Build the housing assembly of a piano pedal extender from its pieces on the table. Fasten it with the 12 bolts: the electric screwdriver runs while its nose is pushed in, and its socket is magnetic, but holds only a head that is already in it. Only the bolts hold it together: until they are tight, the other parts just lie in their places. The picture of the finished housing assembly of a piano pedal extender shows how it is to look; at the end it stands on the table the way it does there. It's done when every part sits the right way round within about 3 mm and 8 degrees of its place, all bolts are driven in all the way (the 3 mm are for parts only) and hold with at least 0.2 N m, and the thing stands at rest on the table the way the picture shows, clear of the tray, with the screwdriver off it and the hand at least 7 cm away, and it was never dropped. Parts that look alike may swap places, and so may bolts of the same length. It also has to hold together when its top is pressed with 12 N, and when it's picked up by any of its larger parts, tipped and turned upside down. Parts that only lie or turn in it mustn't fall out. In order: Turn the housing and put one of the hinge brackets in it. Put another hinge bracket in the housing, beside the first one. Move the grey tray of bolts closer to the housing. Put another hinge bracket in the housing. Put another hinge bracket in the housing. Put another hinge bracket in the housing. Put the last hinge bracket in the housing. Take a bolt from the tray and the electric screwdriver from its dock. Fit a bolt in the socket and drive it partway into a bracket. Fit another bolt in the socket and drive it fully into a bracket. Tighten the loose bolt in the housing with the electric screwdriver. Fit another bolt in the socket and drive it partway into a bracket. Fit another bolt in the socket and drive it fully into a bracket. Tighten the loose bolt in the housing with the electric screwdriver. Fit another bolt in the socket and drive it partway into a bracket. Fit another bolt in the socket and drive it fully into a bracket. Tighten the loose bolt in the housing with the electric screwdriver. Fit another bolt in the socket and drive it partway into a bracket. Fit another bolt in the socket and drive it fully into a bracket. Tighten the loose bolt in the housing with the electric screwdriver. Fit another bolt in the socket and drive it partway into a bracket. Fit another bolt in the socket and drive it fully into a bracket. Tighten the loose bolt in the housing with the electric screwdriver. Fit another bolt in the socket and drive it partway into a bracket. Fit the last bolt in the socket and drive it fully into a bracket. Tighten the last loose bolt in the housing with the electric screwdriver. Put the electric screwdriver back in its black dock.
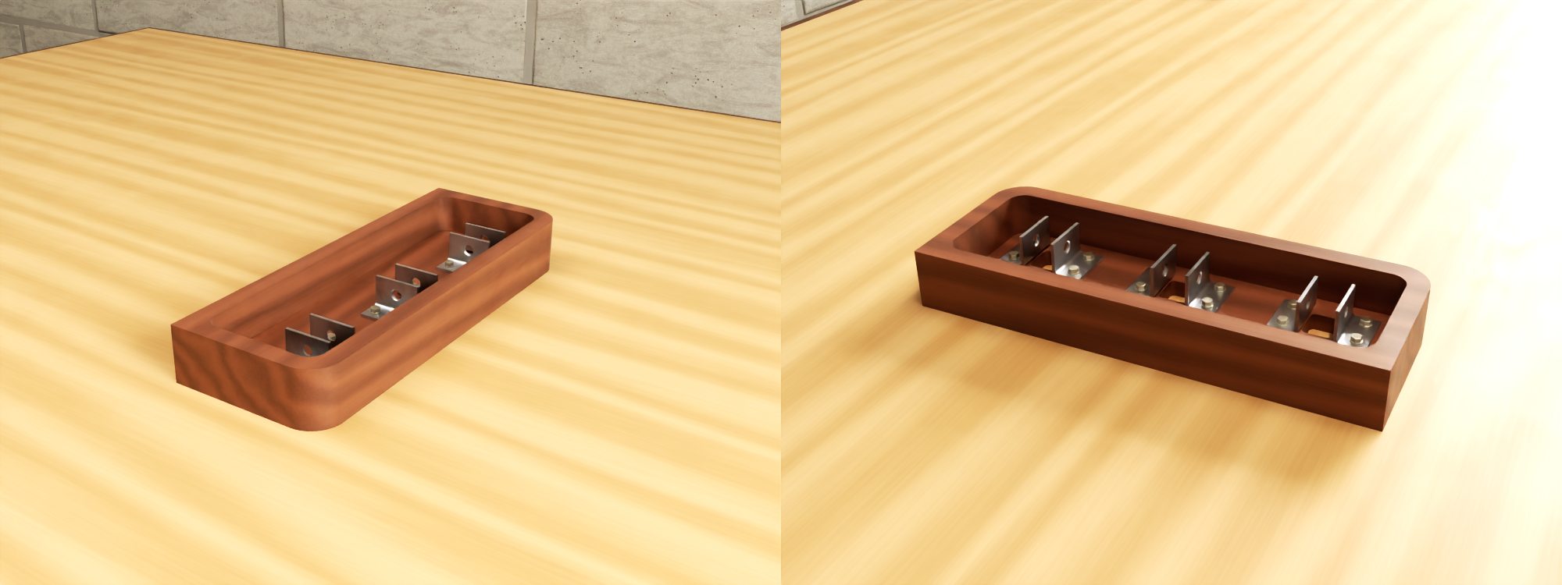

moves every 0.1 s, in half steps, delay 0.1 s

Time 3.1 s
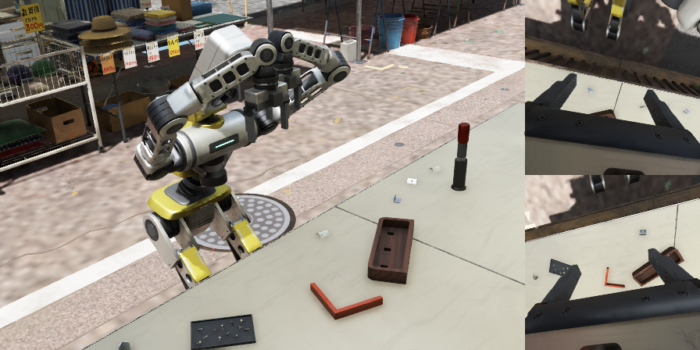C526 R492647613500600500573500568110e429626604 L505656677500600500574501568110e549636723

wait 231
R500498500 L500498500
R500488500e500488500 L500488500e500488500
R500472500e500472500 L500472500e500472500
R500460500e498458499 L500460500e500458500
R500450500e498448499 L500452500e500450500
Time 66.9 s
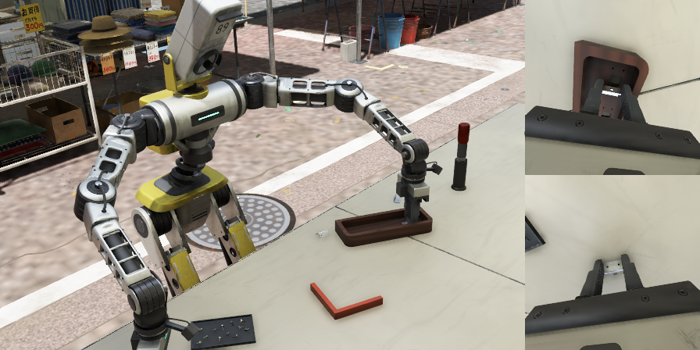C526 R427733488500600500497500400029e392654547 L593727627500600499522499402029e555647684

hold
R500500500500500500494
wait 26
R500496500 L500500500500500500504
R500490500
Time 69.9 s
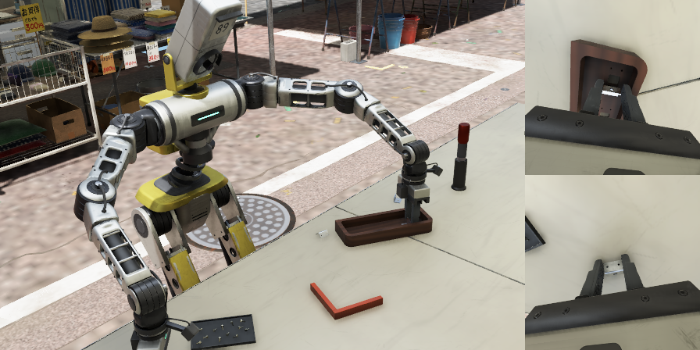C526 R427733488500600500497500400030e392654547 L593728627500600499522499402029e555648683

R501482503
R503472506503504499500
R513462518505512496500
R526458536509524491500
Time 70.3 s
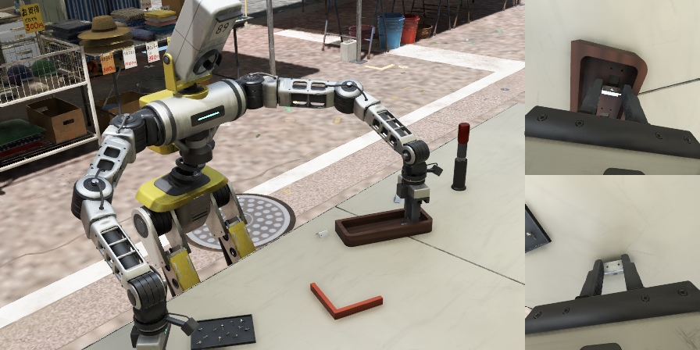C526 R428728489501600501494501400030e389651547 L593728627500600500522500402033e555648683

R539462554515536490500
R555470572521548486500 L500496500
R563474583525554486500 L500490500
R563474587527556487500 L500480500
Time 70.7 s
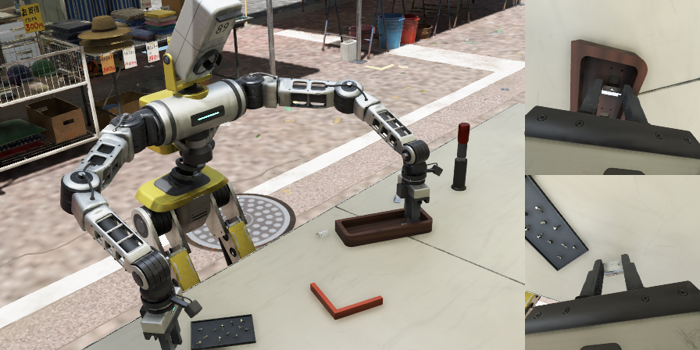C526 R436721500509599509470511405030e384648548 L593728627500600500521500402033e555648683

R563474587531556489500 L497468501
R563474587532556490500 L494458499499498502500
R562478589533554493500e489494503 L479452493496496507500
R560478588536554496500 L458452485492494511500e502478526
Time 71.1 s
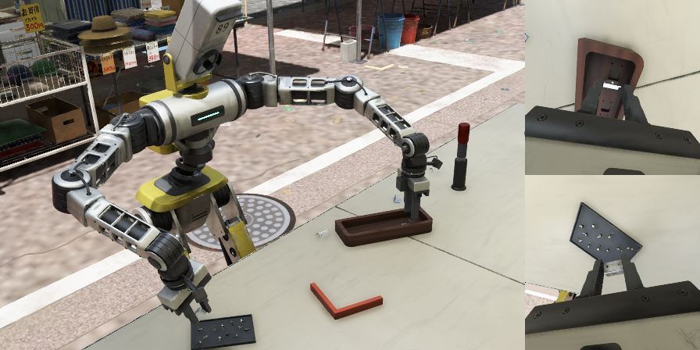C526 R450716519524594523436533431030e380647549 L592721627500600499522499402033e555644685

R558482587538552497500 L438454476484490517509
R558486587539550498500 L419460469481486524500
R560486584543550500500e504502497 L404460463479484527500
R559488581545548501500 L396468461479484532500e499498531
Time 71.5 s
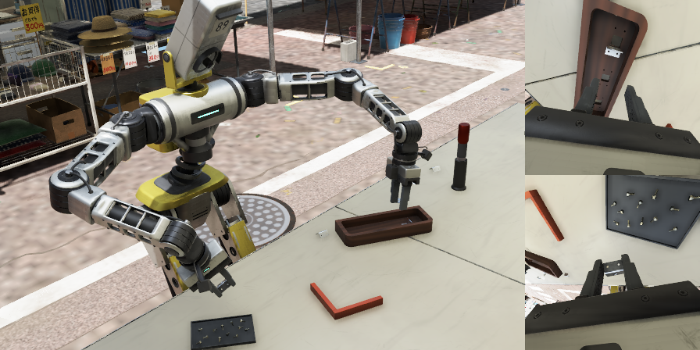C526 R463711539538585535417549472030e378648549 L579711622487598488530492405042e556641692

R560488579546546504500e513508498 L396472461479484532500
R560490584546544506500 L399470460479484532500
R560498588550542508500 L396478461480486534500
R562494589550540508500 L397478459480486537500
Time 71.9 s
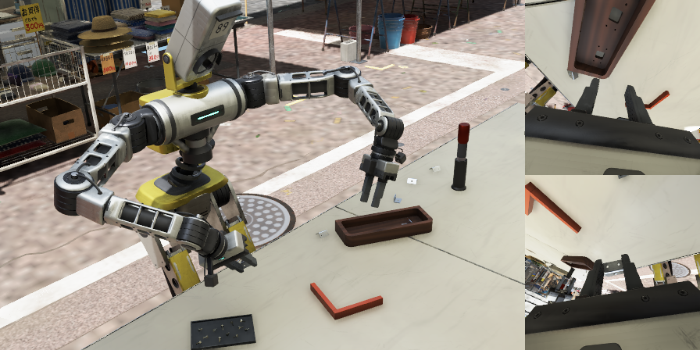C526 R477709557551572547414547520030e382649548 L556704614468590470544486411042e556641698

R560494588552536509500 L395482459480486537500
R559496585553534510500 L393484458480486537500
R556496579551530511500 L393488459481488540500e499522497
R550498569545526510500 L392492461481488540500
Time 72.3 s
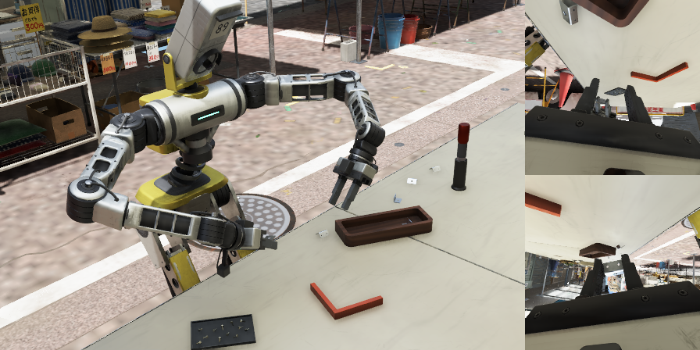C526 R490708577561555557423525558030e388654548 L533700605450573454557488418042e555646701

R537498554537520508500 L398496467483490536500
R523498537524512506500 L409498470486492536500
R512498520512506504500 L430498474490494528500
R503500506506502501500 L452502484492496519500
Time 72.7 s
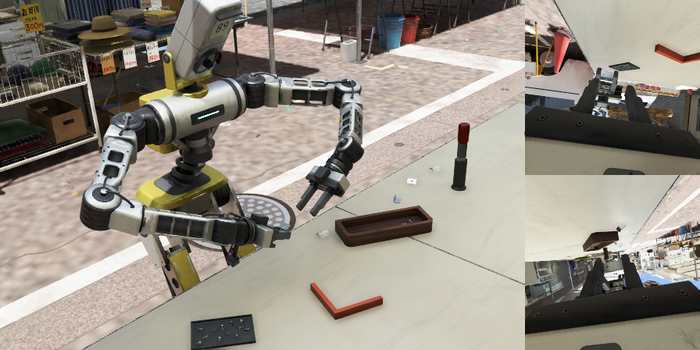C526 R499707589567543561432501574030e395659548 L509698597435548442566497425042e555655698

R500500500 L473502491495498509500
hold
L498500499499500502500
hold
